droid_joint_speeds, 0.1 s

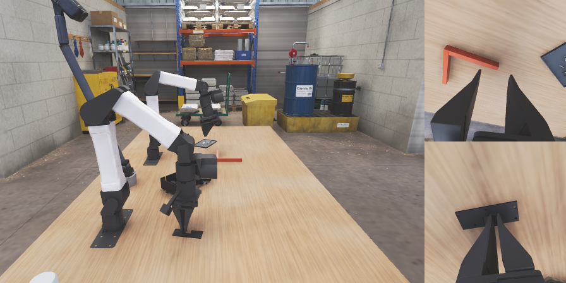R joints 1 -4 132 51 90 -79, 284 -339 19, 0 0 -100, -98 18 0, 7. L joints -10 -1 105 64 89 -1, 331 346 121, 21 2 -98, -15 99 -1, 40. Camera 368 -1014 498, 0 96 -30, 100 -1 -1

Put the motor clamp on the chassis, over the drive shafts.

[0.00, -0.03, -0.10, 0.28, 0.00, 0.18, 1.00, -0.23, 0.14, -0.22, 0.16, 0.00, -0.55, 0.40]
